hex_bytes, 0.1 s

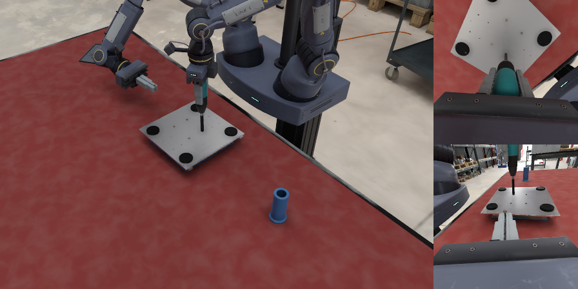R -211 777 1150, 80 16 -58, -59 0 -81, 2. L -42 696 985, 0 100 0, 29 0 96, 35. Base. Camera 872, 0 67 74, 100 0 0

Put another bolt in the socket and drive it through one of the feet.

7FD804800800800800FFF8198097AB800800800FD7800800800
